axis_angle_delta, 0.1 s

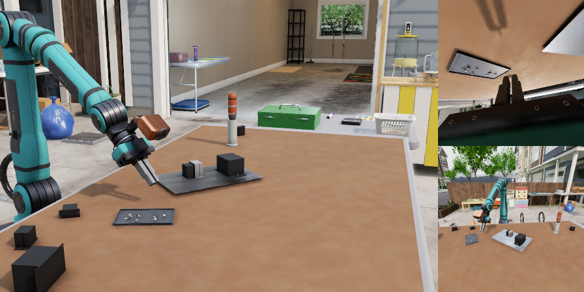R 625 -249 71, 65 -22 -73, 31 95 -1, 6. Camera 1116 -1372 475, -25 94 -25, 97 26 0

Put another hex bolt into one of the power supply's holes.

position: -1.6 1.8 -0.1; rotation: 0.11 0.37 0.92 10.7; gripper: 0.1
